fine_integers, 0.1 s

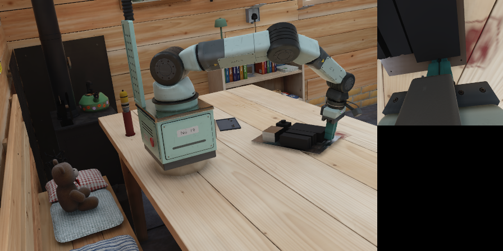R 552 -156 27, -8 16 -98, 90 44 0, 6. Camera -417 -1296 622, 32 89 -33, 92 -37 -11
55168,-15633,2708,-15823,-25283,-1451,611

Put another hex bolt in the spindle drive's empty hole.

55168,-15634,2308,-15821,-25285,-1454,11
